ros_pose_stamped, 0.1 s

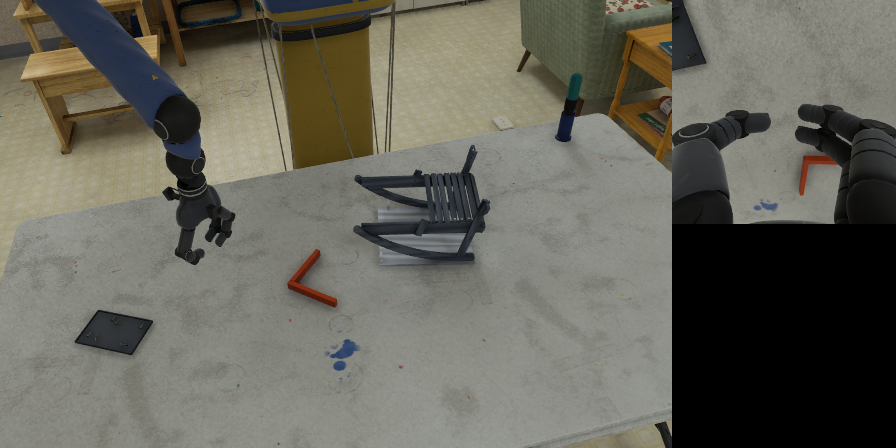R 726 -446 127, -7 -4 -100, -74 67 2, 30, tips 0 -27 159, 15 25 160, -15 25 160. Base. Camera 1745 -294 1038, -74 11 -66, 21 98 -7
pose: {position: {x: 0.7265, y: -0.4461, z: 0.1267}, orientation: {x: 0.403, y: -0.914, z: 0.005, w: 0.042}}
gripper: {position: 0.0303}
thumb: {thumb_x: 0.0000, thumb_y: -0.0275, thumb_z: 0.1586}
index: {index_x: 0.0152, index_y: 0.0254, index_z: 0.1603}
middle: {middle_x: -0.0152, middle_y: 0.0252, middle_z: 0.1603}
base: {forward: 0.0000, left: 0.0000, turn_left: 0.000}

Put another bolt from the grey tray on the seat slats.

pose: {position: {x: 0.7420, y: -0.4971, z: 0.1176}, orientation: {x: 0.387, y: -0.921, z: 0.012, w: 0.041}}
gripper: {position: 0.0301}
thumb: {thumb_x: 0.0000, thumb_y: -0.0273, thumb_z: 0.1585}
index: {index_x: 0.0152, index_y: 0.0260, index_z: 0.1597}
middle: {middle_x: -0.0152, middle_y: 0.0251, middle_z: 0.1603}
